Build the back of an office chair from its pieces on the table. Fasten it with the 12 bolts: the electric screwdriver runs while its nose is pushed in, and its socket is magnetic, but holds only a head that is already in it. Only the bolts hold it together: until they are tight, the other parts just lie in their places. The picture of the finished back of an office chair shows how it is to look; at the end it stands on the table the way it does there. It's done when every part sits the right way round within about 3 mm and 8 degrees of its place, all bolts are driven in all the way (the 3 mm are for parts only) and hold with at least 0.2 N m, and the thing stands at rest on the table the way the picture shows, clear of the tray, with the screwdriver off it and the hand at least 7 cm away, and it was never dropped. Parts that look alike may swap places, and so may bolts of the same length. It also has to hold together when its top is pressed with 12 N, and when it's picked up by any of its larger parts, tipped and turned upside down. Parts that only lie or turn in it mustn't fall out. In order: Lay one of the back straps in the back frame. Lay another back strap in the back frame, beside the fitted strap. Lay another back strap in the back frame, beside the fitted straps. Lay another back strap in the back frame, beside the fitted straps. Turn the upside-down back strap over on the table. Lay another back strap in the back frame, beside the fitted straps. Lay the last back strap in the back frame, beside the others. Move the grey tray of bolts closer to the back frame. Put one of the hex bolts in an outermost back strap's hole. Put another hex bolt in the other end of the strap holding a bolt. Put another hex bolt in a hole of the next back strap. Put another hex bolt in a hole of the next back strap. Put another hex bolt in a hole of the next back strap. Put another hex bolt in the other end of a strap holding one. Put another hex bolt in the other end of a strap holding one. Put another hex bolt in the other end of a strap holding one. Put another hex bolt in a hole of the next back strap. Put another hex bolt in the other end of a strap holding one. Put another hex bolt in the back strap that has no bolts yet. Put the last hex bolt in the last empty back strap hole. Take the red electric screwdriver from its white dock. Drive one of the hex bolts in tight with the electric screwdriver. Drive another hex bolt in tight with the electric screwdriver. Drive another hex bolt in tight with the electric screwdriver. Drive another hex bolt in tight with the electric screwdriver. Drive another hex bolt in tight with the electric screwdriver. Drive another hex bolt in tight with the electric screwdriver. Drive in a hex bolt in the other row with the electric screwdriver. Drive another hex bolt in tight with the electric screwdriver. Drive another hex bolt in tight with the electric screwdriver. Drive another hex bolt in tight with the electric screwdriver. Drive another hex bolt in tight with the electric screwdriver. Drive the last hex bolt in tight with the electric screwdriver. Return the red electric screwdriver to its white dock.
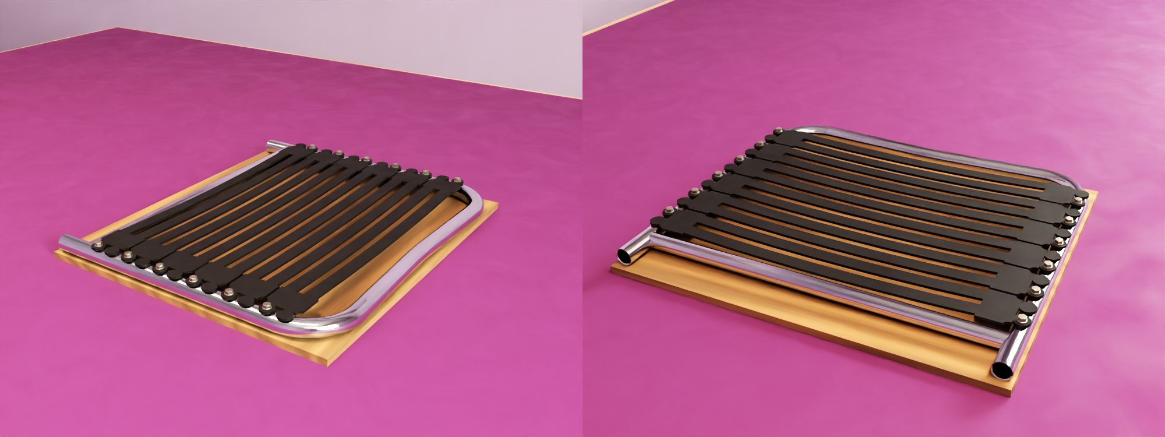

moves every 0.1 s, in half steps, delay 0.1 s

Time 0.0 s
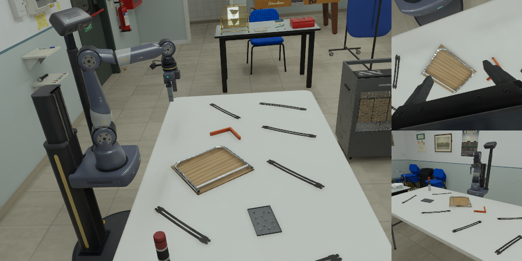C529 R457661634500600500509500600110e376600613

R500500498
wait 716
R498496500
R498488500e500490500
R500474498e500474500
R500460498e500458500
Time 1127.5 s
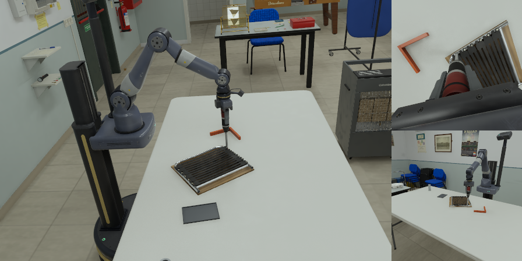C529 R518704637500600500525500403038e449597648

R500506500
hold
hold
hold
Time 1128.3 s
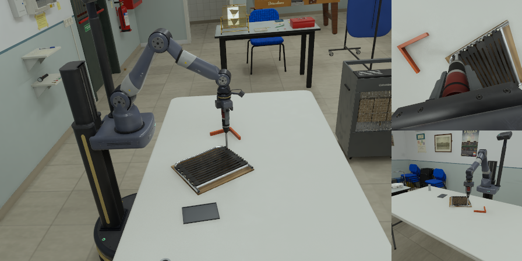C529 R518704637499600500525500403038e450597648

R498502500
hold
hold
hold
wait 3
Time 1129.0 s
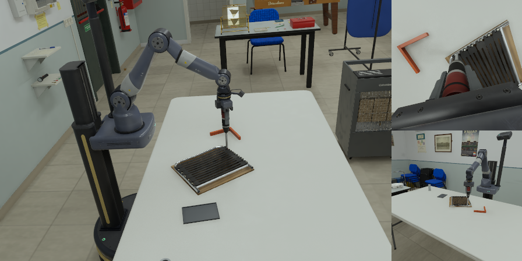C529 R518704637499600500525500403038e450597648

R500500498
R500494498
R498490498
R498484500
R498478500
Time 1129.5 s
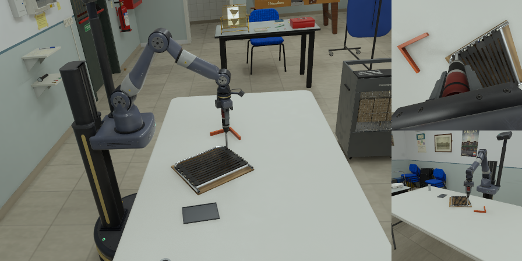C529 R518704637499600500525500403038e449597648

R494480496
R488486495
R486492493
R488496493
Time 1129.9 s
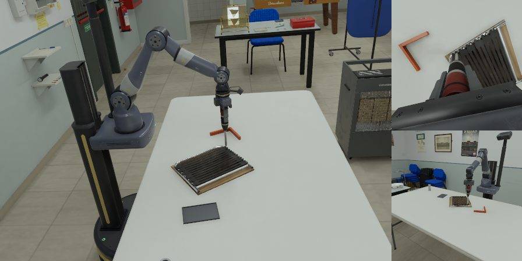C529 R516701637499600499525500403038e447595648

R492496494
R494496498
hold
hold
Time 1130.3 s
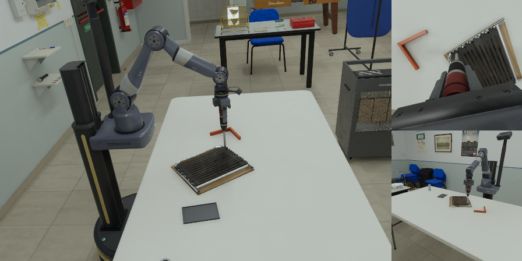C529 R515701636499600499525500403038e446594648

hold
hold
hold
hold
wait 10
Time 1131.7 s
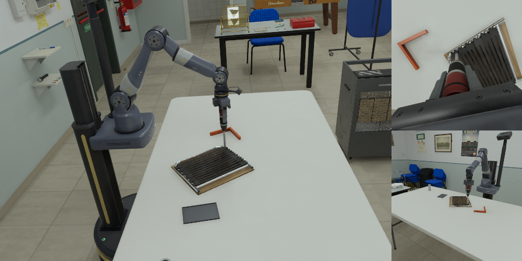C529 R515701636499600499525500403038e446594648

hold
hold
hold
hold
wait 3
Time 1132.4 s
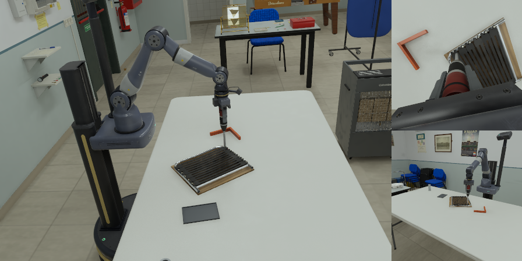C529 R515701636499600499525500403038e446594648

hold
hold
hold
hold
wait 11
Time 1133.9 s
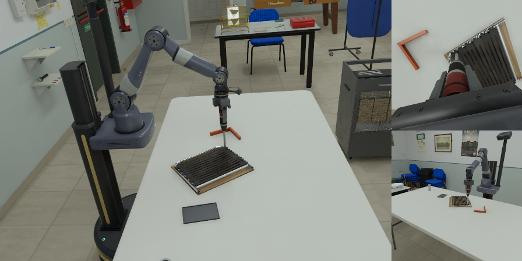C529 R515701636499600499525500403038e446594648

hold
hold
hold
hold
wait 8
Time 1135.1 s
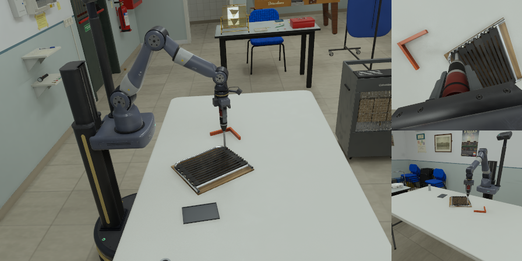C529 R515701636499600499525500403038e446594648

hold
hold
hold
hold
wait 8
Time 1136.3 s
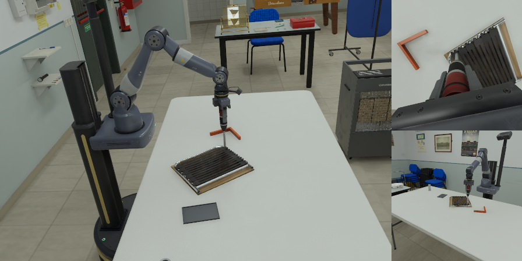C529 R515701636499600499525500403038e446594648

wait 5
R502498502
R510500508
R514502511
R510502508
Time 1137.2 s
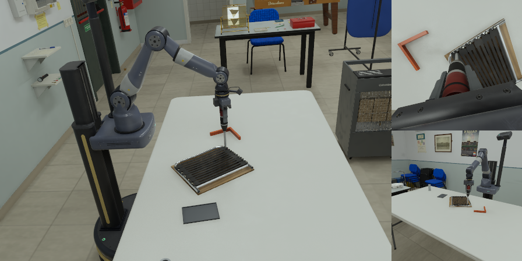C529 R516701637499600499525500403038e447595648

R504502502
hold
R498498500
R496498500
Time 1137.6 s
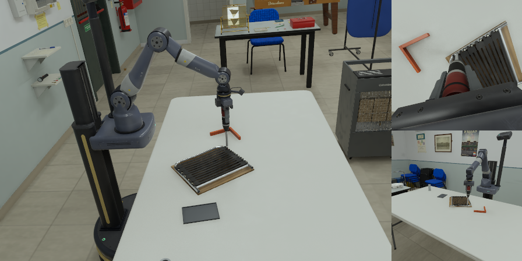C529 R518702638499600499525500403038e449596648

R496500498
hold
hold
R496498500
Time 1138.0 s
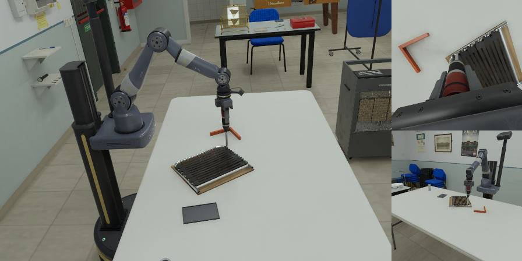C529 R518703637500600499525500403038e449596648

hold
hold
hold
hold
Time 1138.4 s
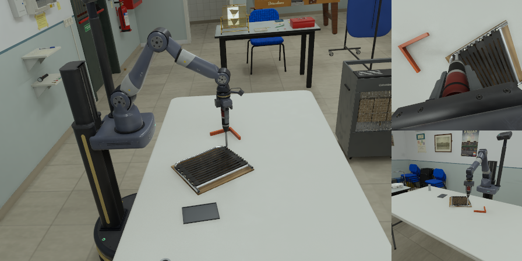C529 R518703637499600499525500403038e449596648

R498498498
hold
R500498500
hold
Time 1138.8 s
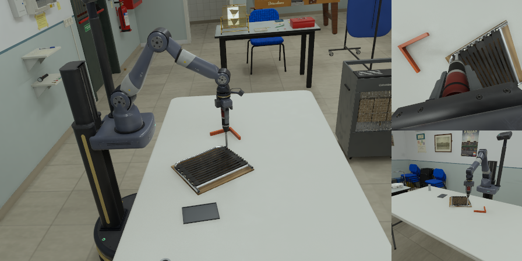C529 R518703637499600499525500403038e449596648

hold
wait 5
R496500500
R496502500500500498500
R496504500
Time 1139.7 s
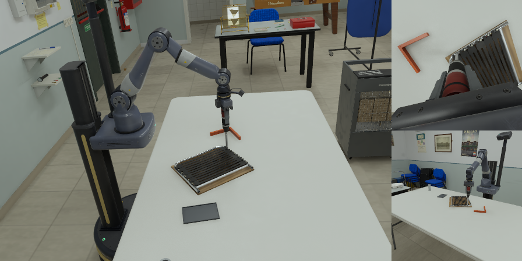C529 R518704637499600499525500403038e449597648

R498502500
R498504500
hold
R500504500
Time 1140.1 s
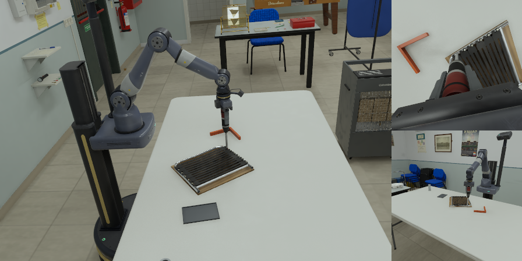C529 R518704638500600499525499403038e449597648

R500506498
hold
hold
R498506500
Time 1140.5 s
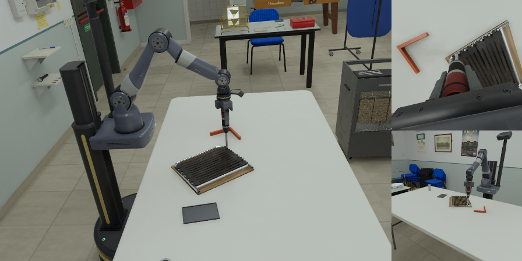C529 R518705637499600499525500403038e450597648

hold
hold
hold
hold
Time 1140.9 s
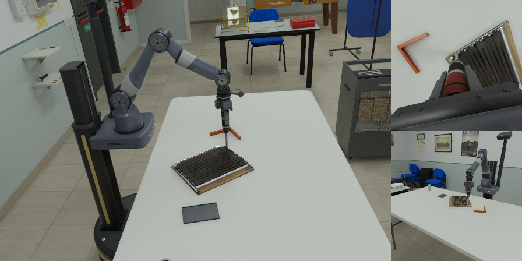C529 R518705638500600499525499403038e450597648

R498506498
hold
hold
R498506500
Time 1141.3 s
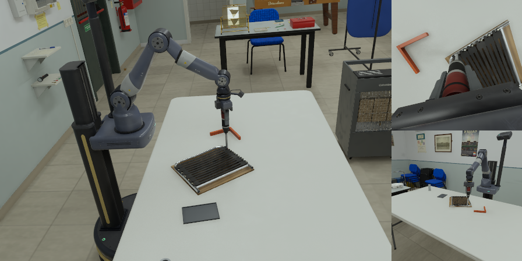C529 R518705637500600499525500403038e450597648

hold
R498506500
hold
hold
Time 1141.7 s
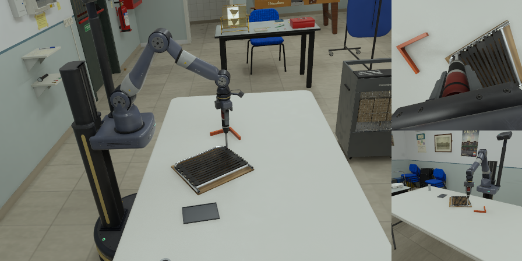C529 R518705638500600499525499403038e450597648

R500506500
hold
hold
R498506498
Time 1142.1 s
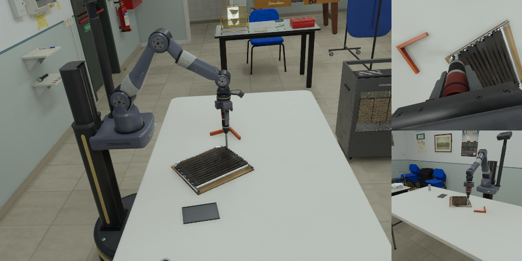C529 R518705638499600499525499403038e450597648

R498508498
hold
hold
R500504500
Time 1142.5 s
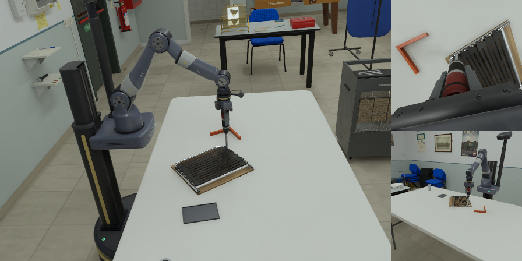C529 R518706637500600499525500403038e450597648

hold
hold
hold
hold
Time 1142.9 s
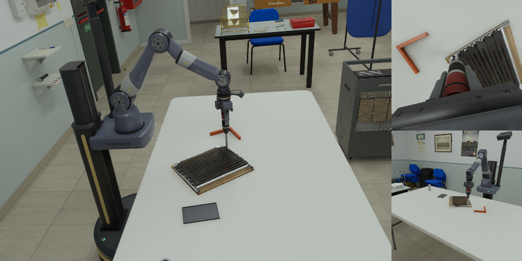C529 R518706638499600499526500403038e450597648

hold
hold
hold
hold
R498500500500494498500
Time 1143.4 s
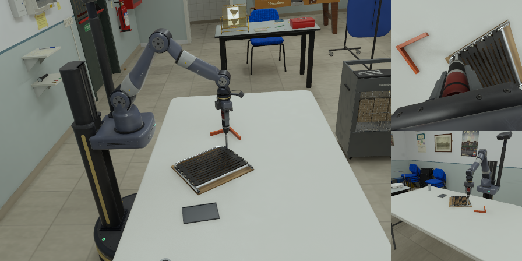C529 R518706638499600499525500403038e450597648

R498492498500490498500
R500490498500492500500
R500488498
R500486500
